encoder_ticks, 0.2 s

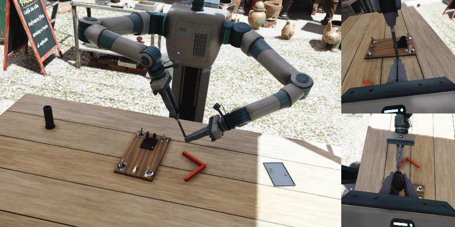R joints 99 30 -97 102 -74 61 -18, 596 -1 238, 0 44 -90, 100 -5 -3, 33. L joints 73 46 -92 99 120 -41 120, 596 75 99, 0 -79 -62, -100 0 0, 2. Torso joints 681. Base. Camera 1760 149 982, -83 -12 -54, -19 98 8
3174,2387,943,3208,1210,2741,1843,33,2879,2572,1000,3174,3412,1585,3415,2,681,0,0,2048

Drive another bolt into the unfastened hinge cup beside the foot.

3130,2455,967,3236,1218,2689,1795,23,2879,2573,999,3174,3412,1586,3415,0,681,0,0,2048
